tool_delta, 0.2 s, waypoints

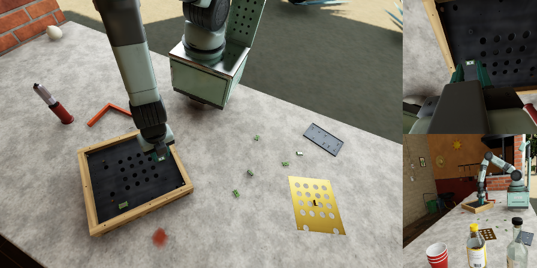R -102 560 275, 0 100 -1, -88 0 -48, 33. Camera 644, 5 84 54, 100 -6 0

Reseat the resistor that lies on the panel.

R500500506500500500500
